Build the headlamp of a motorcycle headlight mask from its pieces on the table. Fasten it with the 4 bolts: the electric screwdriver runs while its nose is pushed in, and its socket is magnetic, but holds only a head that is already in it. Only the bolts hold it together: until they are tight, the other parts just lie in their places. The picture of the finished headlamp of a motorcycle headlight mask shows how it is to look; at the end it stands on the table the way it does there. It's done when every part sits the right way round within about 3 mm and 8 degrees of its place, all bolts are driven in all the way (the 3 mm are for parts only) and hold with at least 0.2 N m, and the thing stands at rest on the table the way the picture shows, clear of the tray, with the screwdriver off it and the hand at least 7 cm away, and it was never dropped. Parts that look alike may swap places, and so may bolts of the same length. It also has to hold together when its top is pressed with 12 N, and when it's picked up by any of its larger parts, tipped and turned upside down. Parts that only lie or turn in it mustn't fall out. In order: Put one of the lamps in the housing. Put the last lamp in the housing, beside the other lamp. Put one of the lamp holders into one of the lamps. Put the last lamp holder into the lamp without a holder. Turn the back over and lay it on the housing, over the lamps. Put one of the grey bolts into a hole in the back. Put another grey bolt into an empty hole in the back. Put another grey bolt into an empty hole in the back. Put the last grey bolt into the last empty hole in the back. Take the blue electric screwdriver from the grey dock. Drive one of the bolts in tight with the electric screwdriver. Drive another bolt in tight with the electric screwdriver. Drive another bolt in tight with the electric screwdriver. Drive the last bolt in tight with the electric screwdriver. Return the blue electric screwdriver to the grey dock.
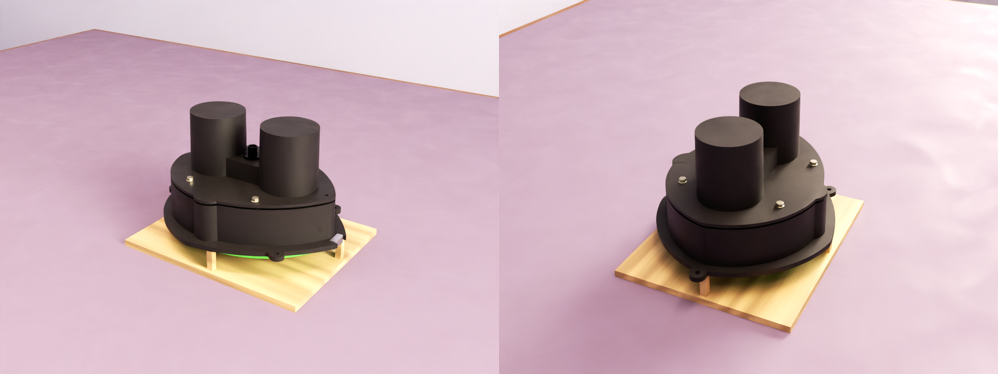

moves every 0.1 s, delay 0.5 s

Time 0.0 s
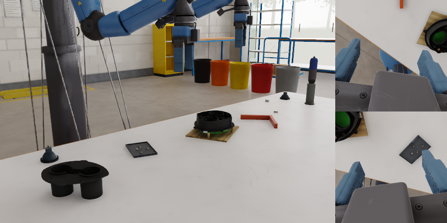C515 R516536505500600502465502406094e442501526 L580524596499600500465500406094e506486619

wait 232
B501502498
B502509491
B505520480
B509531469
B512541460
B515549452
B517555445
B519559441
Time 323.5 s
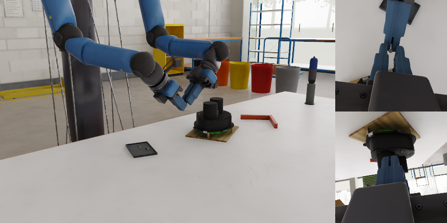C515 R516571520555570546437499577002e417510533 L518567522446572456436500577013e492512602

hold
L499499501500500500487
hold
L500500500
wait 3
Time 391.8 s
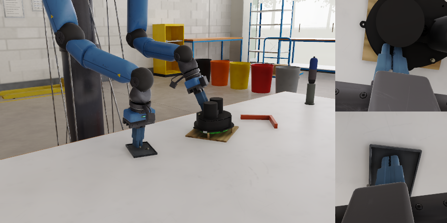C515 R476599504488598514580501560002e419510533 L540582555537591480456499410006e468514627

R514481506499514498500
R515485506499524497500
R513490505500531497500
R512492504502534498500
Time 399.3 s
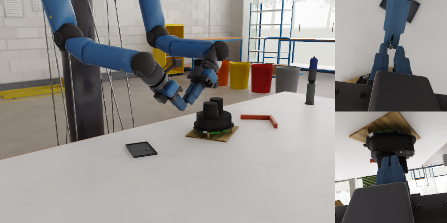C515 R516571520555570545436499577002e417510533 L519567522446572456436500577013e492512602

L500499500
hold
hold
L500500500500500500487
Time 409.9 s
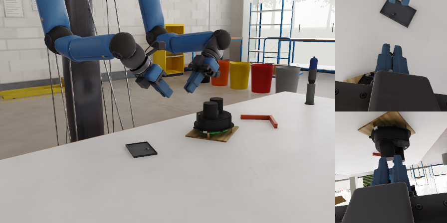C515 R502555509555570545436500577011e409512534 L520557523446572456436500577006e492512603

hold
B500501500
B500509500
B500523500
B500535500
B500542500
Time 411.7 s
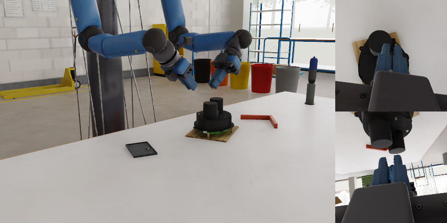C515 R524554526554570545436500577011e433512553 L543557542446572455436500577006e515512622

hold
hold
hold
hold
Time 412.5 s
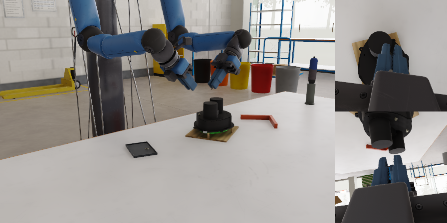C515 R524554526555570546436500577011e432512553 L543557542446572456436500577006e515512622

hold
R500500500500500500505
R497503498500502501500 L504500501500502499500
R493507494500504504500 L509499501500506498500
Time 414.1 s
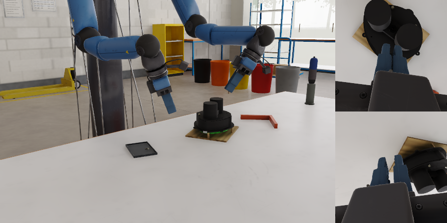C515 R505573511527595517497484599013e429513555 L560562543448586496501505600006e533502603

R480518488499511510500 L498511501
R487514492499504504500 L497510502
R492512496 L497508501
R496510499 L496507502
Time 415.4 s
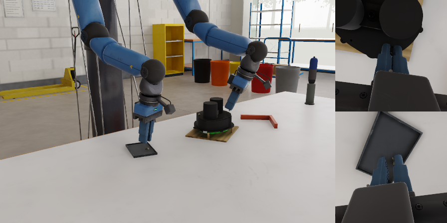C515 R483593497485598510553500585013e438509545 L560579545465592516542500591006e534497594

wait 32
L499500500
L498502501
L497503502
L497503502
L497503502500500501500
L497503502
L498502502
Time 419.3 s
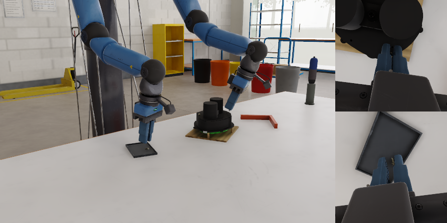C515 R483593497485598510553500585013e438510545 L560579545465592516542500591006e533497594

hold
L499500500
hold
hold
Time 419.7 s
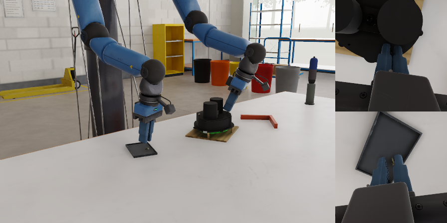C515 R483593497485598510553500585013e438510545 L558580546464592516542500591006e533498595

hold
hold
L500500501501500500500
hold
L501501500
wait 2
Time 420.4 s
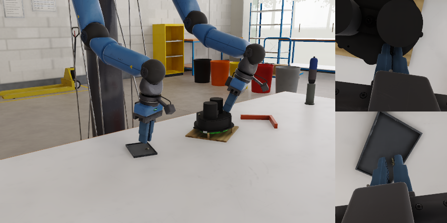C515 R483593497485598510553500585013e438510545 L558581546464592516542500591006e533498595

L500500501
L499501501
hold
L499501500
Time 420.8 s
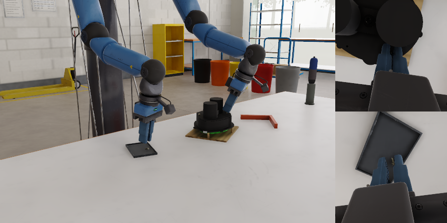C515 R483593497485598510553500585013e438510545 L558581546464592517542500591006e533498594

L499501499
L500500499
L501500499
L501501500
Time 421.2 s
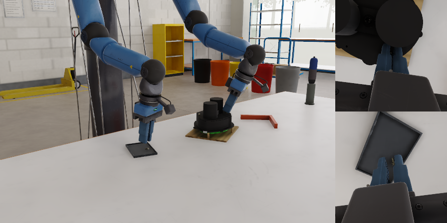C515 R483593497485598510553500585013e438510545 L558581547464592517542500591006e533498594

hold
L501501501
L500501502
L499500501
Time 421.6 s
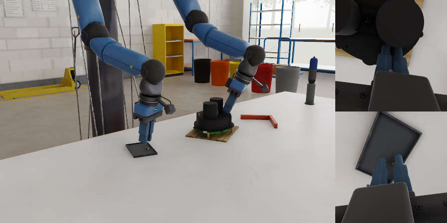C515 R483593497485598510553500585013e438510545 L558582546464592517542500591006e533497594

L498500500
L498501499
hold
L500501500
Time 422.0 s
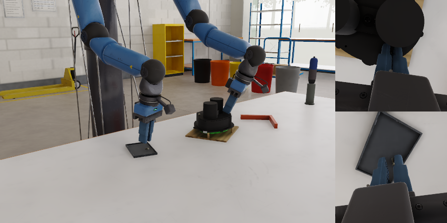C515 R483593497485598510553500585013e438510545 L558582546464592517542500591006e534497594

hold
hold
hold
hold
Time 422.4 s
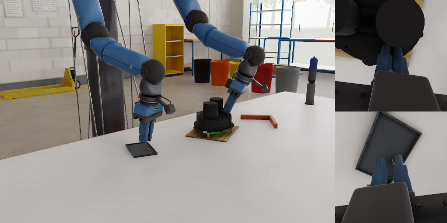C515 R483593497485598510553500585013e438510545 L558582547464592517542499591006e533497594

hold
hold
hold
hold
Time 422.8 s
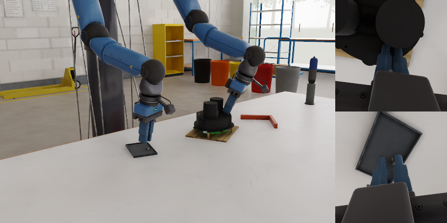C515 R483593497485598510553500585013e438510545 L558582546464592517542500591006e533497594

hold
hold
hold
hold
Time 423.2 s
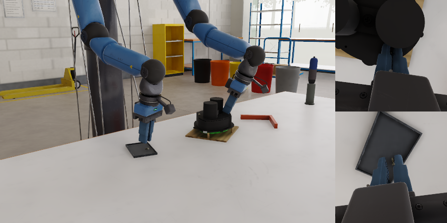C515 R483593497485598510553500585013e438510545 L558582546464592517542500591006e533497594

hold
hold
hold
hold
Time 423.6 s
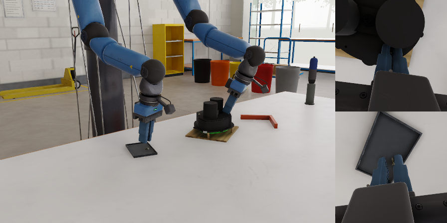C515 R483593497485598510553500585013e438510545 L558582546464592517542500591006e533497594

hold
hold
hold
hold
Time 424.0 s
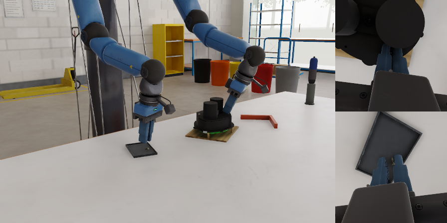C515 R483593497485598510553500585013e438510545 L558582546464592517542500591006e533497594

hold
hold
hold
hold
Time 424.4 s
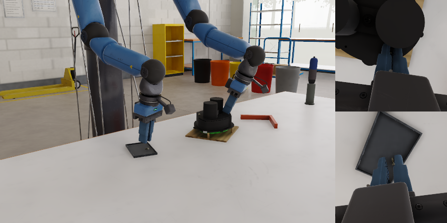C515 R483593497485598510553500585013e438510545 L558582546464592517542500591006e533497594

hold
hold
hold
hold
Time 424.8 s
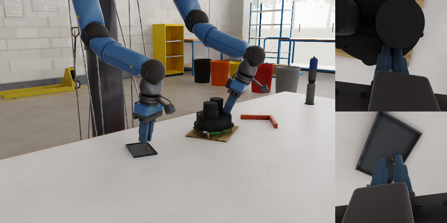C515 R483593497485598510553500585013e438510545 L558582546464592517542500591006e533497594

hold
hold
hold
hold
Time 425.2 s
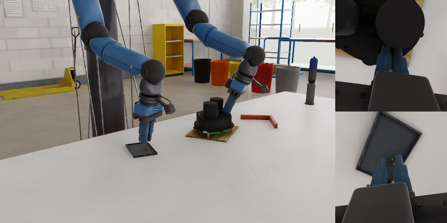C515 R483593497485598510553500585013e438510545 L558582546464592517542500591006e533497594

hold
hold
hold
hold
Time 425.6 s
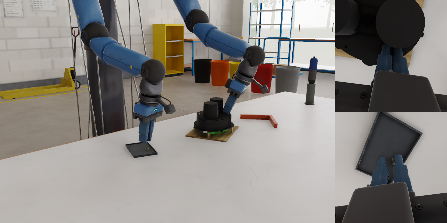C515 R483593497485598510553500585013e438510545 L558582546464592517542500591006e533497594

hold
hold
hold
hold
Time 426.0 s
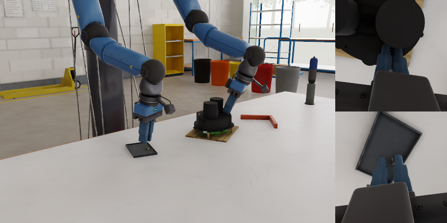C515 R483593497485598510553500585013e438510545 L558582546464592517542500591006e533497594

hold
hold
hold
hold
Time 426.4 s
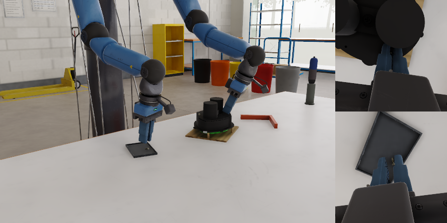C515 R483593497485598510553500585013e438510545 L558582546464592517542500591006e533497594

hold
hold
hold
hold
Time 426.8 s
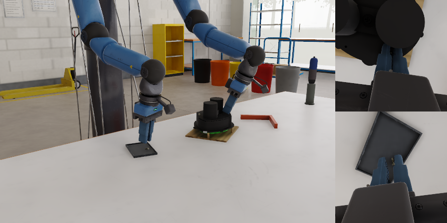C515 R483593497485598510553500585013e438510545 L558582546464592517542500591006e533497594

hold
hold
hold
hold
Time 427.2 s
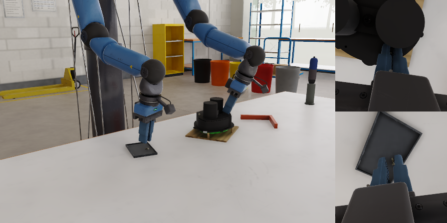C515 R483593497485598510553500585013e438510545 L558582546464592517542500591006e533497594

hold
hold
hold
hold
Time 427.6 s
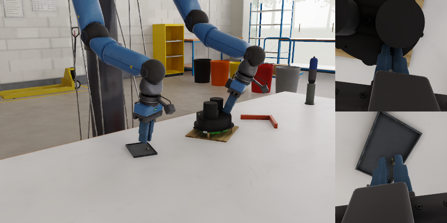C515 R483593497485598510553500585013e438510545 L558582546464592517542500591006e533497594

hold
hold
hold
hold
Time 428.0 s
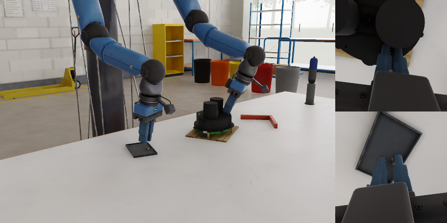C515 R483593497485598510553500585013e438510545 L558582546464592517542500591006e533497594

hold
hold
hold
hold
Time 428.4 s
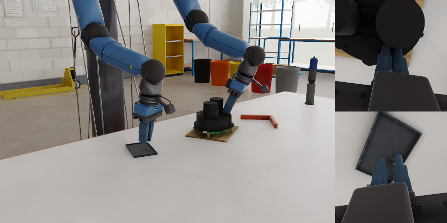C515 R483593497485598510553500585013e438510545 L558582546464592517542500591006e533497594

hold
hold
hold
hold
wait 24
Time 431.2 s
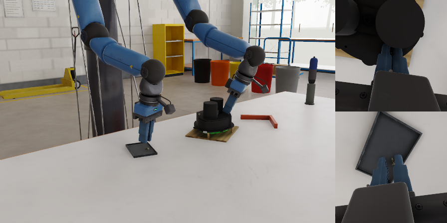C515 R483593497485598510553500585013e438510545 L558582546464592517542500591006e533497594

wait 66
R500501500
R499506501500498500500
R498509501500496500500
R497510501500497500500
R497510502500498500500
R498509501
R499507501500499500500
R499505500
R499503501
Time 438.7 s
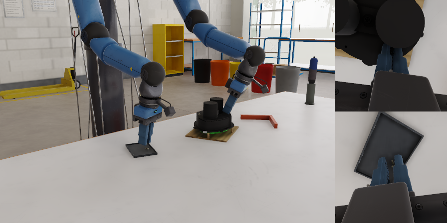C515 R483595498484598510551500586013e438509545 L558582546464592517542500591006e533497594

hold
hold
R499502501500500500487
hold
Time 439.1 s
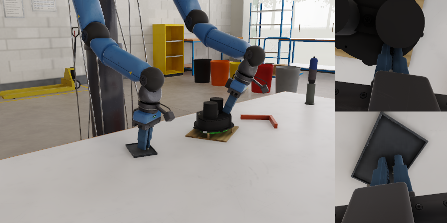C515 R482599498484598509549500587013e439509545 L558582546464592517542500591006e533497594

hold
hold
R500502501
hold
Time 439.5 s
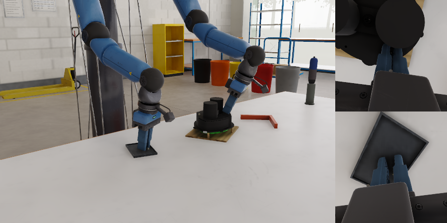C515 R482599498484598509549500587013e439509545 L558582546464592517542500591006e533497594

hold
hold
hold
hold
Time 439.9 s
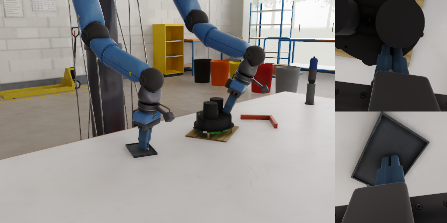C515 R482599498484598508549500587002e439509545 L558582546464592517542500591006e533497594

hold
hold
hold
hold
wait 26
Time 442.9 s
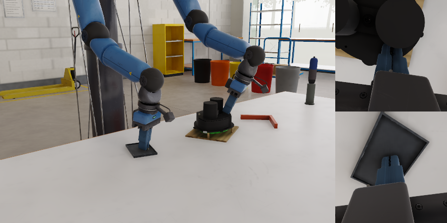C515 R482599498484598509549500587002e439509545 L558582546464592517542500591006e533497594

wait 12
L500500500500500500514
L500500500500500500505
hold
hold
hold
hold
R499501501
R500496502 L502497499
R503489503 L504492498
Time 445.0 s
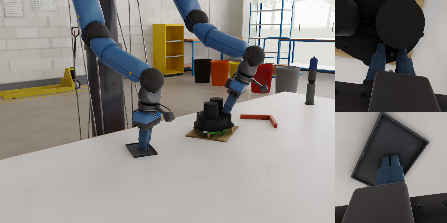C515 R482599498484598509549500587002e439509545 L558582547464592517542500591020e533497594

R513480507500496496500 L507485497
R522474513501490491500 L507479497500498501505
R527477518502482484500 L504468496499488504500
R529482519502476478500 L497460495499478508500
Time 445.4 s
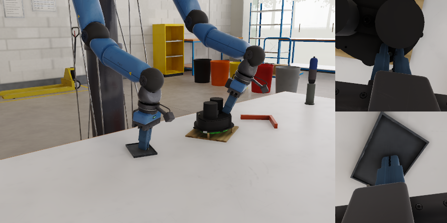C515 R482599498484598509549500587002e439509545 L558582547464592517542500591011e533497594

R528484518503474476500 L487464493499472510497
R527484516503474476500 L477474491499468511500
R526485514503474475500 L471487489499467512500
R525484514503474475500 L467497488498467513500
